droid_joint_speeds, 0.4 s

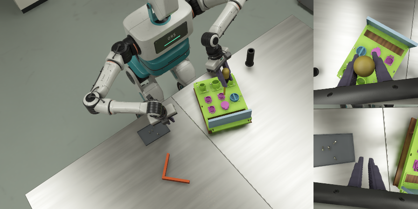R joints 91 61 -83 104 -70 90 -120, 417 -240 81, -12 30 -95, 30 92 26, 14. L joints 130 20 -107 101 -76 82 -89, 482 71 198, 36 10 -93, 26 -97 0, 35. Torso joints 218. Base. Camera 1211 -631 1663, -49 21 -85, 58 80 -14

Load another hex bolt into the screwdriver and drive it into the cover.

[0.14, 0.12, -0.17, 0.27, -0.47, 0.20, -1.31, 0.89, -0.03, 0.00, -0.02, 0.04, -0.05, -0.04, 0.04, 0.82, -0.010, 0.000, 0.000, 0.000]
